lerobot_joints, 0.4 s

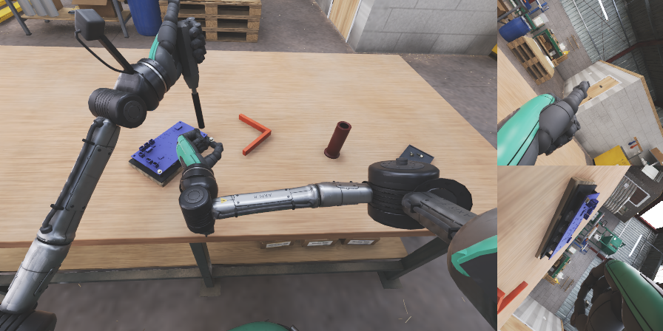R joints 58 29 -86 108 -29 -88 1, 547 -87 130, 69 -72 -10, 71 70 -12, 0, tips 18 40 106, 19 54 107, 6 45 63, -10 43 56, -22 42 51. L joints 42 7 -34 98 40 -23 85, 593 -115 357, 12 -98 18, -99 -12 -1, 0, tips 67 -95 80, 22 -42 78, 5 -37 73, -11 -36 71, -29 -44 75. Torso joints 231. Base. Head -18 42. Camera 140 -26 518, 61 -23 -76, -31 -95 4
{"right_j1.pos": 58.1, "right_j2.pos": 28.8, "right_j3.pos": -85.7, "right_j4.pos": 108.4, "right_j5.pos": -29.2, "right_j6.pos": -88.1, "right_j7.pos": 1.1, "right_grip.pos": 0, "right_thumb_x.pos": 18.1, "right_thumb_y.pos": 39.6, "right_thumb_z.pos": 105.9, "right_index_x.pos": 19.0, "right_index_y.pos": 53.7, "right_index_z.pos": 107.0, "right_middle_x.pos": 6.4, "right_middle_y.pos": 44.7, "right_middle_z.pos": 63.2, "right_ring_x.pos": -10.0, "right_ring_y.pos": 43.2, "right_ring_z.pos": 56.1, "right_little_x.pos": -21.9, "right_little_y.pos": 41.8, "right_little_z.pos": 50.6, "left_j1.pos": 42.0, "left_j2.pos": 7.3, "left_j3.pos": -33.6, "left_j4.pos": 97.7, "left_j5.pos": 39.9, "left_j6.pos": -22.7, "left_j7.pos": 85.0, "left_grip.pos": 0, "left_thumb_x.pos": 66.7, "left_thumb_y.pos": -94.8, "left_thumb_z.pos": 79.5, "left_index_x.pos": 22.0, "left_index_y.pos": -41.8, "left_index_z.pos": 77.8, "left_middle_x.pos": 4.8, "left_middle_y.pos": -37.1, "left_middle_z.pos": 73.5, "left_ring_x.pos": -11.2, "left_ring_y.pos": -35.7, "left_ring_z.pos": 71.4, "left_little_x.pos": -28.7, "left_little_y.pos": -44.5, "left_little_z.pos": 74.7, "t1.pos": 230.7, "forward.pos": 0.0, "left.pos": 0.0, "turn_left.pos": 0.0, "pan.pos": -18.1, "tilt.pos": 41.9}

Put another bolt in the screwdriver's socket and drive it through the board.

{"right_j1.pos": 59.3, "right_j2.pos": 27.2, "right_j3.pos": -85.5, "right_j4.pos": 107.2, "right_j5.pos": -27.5, "right_j6.pos": -87.7, "right_j7.pos": -2.2, "right_grip.pos": 0, "right_thumb_x.pos": 18.2, "right_thumb_y.pos": 50.6, "right_thumb_z.pos": 100.9, "right_index_x.pos": 23.0, "right_index_y.pos": 38.8, "right_index_z.pos": 94.0, "right_middle_x.pos": 6.3, "right_middle_y.pos": 44.7, "right_middle_z.pos": 63.8, "right_ring_x.pos": -10.1, "right_ring_y.pos": 43.3, "right_ring_z.pos": 55.9, "right_little_x.pos": -21.7, "right_little_y.pos": 41.8, "right_little_z.pos": 50.5, "left_j1.pos": 42.0, "left_j2.pos": 5.6, "left_j3.pos": -33.5, "left_j4.pos": 97.0, "left_j5.pos": 38.4, "left_j6.pos": -23.4, "left_j7.pos": 85.3, "left_grip.pos": 0, "left_thumb_x.pos": 64.8, "left_thumb_y.pos": -95.2, "left_thumb_z.pos": 79.9, "left_index_x.pos": 21.8, "left_index_y.pos": -41.7, "left_index_z.pos": 74.6, "left_middle_x.pos": 5.0, "left_middle_y.pos": -38.2, "left_middle_z.pos": 68.5, "left_ring_x.pos": -11.3, "left_ring_y.pos": -36.8, "left_ring_z.pos": 67.5, "left_little_x.pos": -28.8, "left_little_y.pos": -44.3, "left_little_z.pos": 73.4, "t1.pos": 230.7, "forward.pos": 0.0, "left.pos": 0.0, "turn_left.pos": 0.0, "pan.pos": -18.1, "tilt.pos": 41.9}
